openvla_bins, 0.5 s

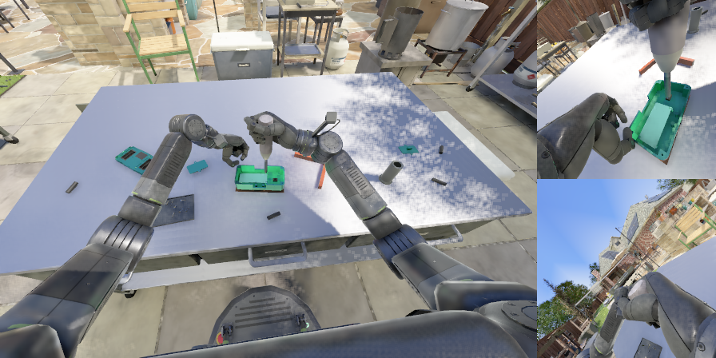R -61 -115 487, -88 32 -36, -44 -83 35, 0, tips 36 64 103, 20 35 75, 6 32 74, -8 28 71, -20 27 68. L -100 -57 694, 19 71 68, -62 63 -48, 1, tips 18 -35 106, 18 -60 108, 6 -44 72, -10 -41 65, -21 -39 58. Base. Head -7 50. Camera 590, 1 -59 -80

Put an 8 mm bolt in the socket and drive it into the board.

128 135 135 128 128 128 0 128 128 128 128 128 128 128 128 128 128 128 128 128 128 128 128 128 128 128 128 128 4 128 128 128 128 128 128 128 128 128 128 128 128 128 128 128 128 128 128 128 128
